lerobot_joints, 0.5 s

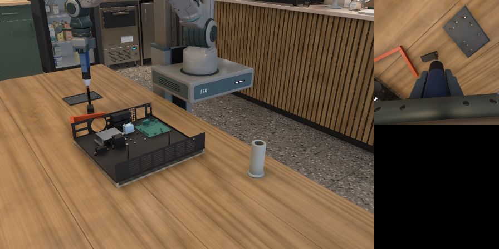R joints 64 42 -66 112 47 58 -27, -119 -425 933, 0 -1 -100, -81 59 0, 33. Torso joints 500. Base. Camera 1146 -868 1304, -72 54 -43, 59 81 0
{"j1.pos": 64.2, "j2.pos": 42.3, "j3.pos": -66.1, "j4.pos": 112.1, "j5.pos": 46.9, "j6.pos": 57.9, "j7.pos": -26.8, "grip.pos": 30, "t1.pos": 500.1, "forward.pos": 0.0, "left.pos": 0.0, "turn_left.pos": 0.0}

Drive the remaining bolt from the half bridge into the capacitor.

{"j1.pos": 64.8, "j2.pos": 42.7, "j3.pos": -65.6, "j4.pos": 111.7, "j5.pos": 47.2, "j6.pos": 57.8, "j7.pos": -27.0, "grip.pos": 21, "t1.pos": 500.2, "forward.pos": 0.0, "left.pos": 0.0, "turn_left.pos": 0.0}
